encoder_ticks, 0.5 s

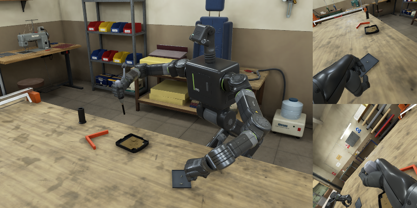R joints 76 65 -68 111 140 -7 32, 550 -131 272, 5 100 0, 100 -5 0, 0, tips 36 65 102, 20 37 69, 5 35 70, -9 30 66, -21 29 65. L joints 71 52 -45 49 105 -99 -56, 519 413 51, -35 -19 -92, -53 85 2, 3, tips 17 -34 107, 18 -60 108, 6 -43 74, -10 -40 66, -21 -40 60. Torso joints 183. Base. Camera 1139 1035 734, -52 -76 -39, -82 57 -2
2915,2791,1272,3312,3640,1968,2407,0,36,65,102,20,37,69,5,35,70,-9,30,66,-21,29,65,2859,2643,1539,2608,3242,921,1414,3,17,-34,107,18,-60,108,6,-43,74,-10,-40,66,-21,-40,60,183,0,0,2048

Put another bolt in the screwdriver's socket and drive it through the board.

2923,2789,1264,3306,3638,1964,2410,0,33,71,98,22,45,54,5,43,57,-10,42,50,-22,41,47,2863,2638,1536,2599,3238,920,1412,2,17,-34,107,18,-59,108,6,-43,74,-10,-40,65,-21,-40,59,183,-50,101,1875
